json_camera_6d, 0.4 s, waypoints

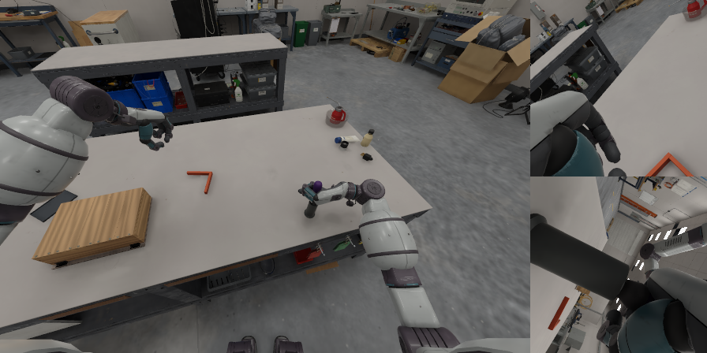R 150 25 730, -71 -49 51, -70 48 -53, 0, tips 48 77 128, 30 50 81, 8 50 80. L -370 -119 649, 0 64 77, -26 74 -62, 1, tips 24 -43 133, 27 -74 135, 9 -54 93. Base. Head 0 50. Camera 716, 0 -64 -77
{"right": {"position": [0.150, 0.025, 0.730], "rotation": [-0.013, 0.731, 0.682, -0.702, 0.478, -0.527], "gripper": 0.000, "thumb": [0.048, 0.077, 0.128], "index": [0.030, 0.050, 0.081], "middle": [0.008, 0.050, 0.080]}, "left": {"position": [-0.370, -0.119, 0.649], "rotation": [0.966, 0.199, -0.165, -0.258, 0.742, -0.618], "gripper": 0.001, "thumb": [0.024, -0.043, 0.133], "index": [0.027, -0.074, 0.135], "middle": [0.009, -0.054, 0.093]}, "base": [0.000, 0.000, 0.000], "head": [-0.001, 0.874]}

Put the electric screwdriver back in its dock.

{"right": {"position": [0.152, 0.023, 0.721], "rotation": [-0.059, 0.706, 0.705, -0.703, 0.473, -0.532], "gripper": 0.000, "thumb": [0.047, 0.080, 0.126], "index": [0.031, 0.058, 0.072], "middle": [0.008, 0.055, 0.075]}, "left": {"position": [-0.370, -0.119, 0.649], "rotation": [0.966, 0.199, -0.165, -0.258, 0.742, -0.618], "gripper": 0.001, "thumb": [0.024, -0.043, 0.133], "index": [0.027, -0.073, 0.135], "middle": [0.009, -0.054, 0.093]}, "base": [0.000, 0.000, 0.000], "head": [-0.001, 0.874]}
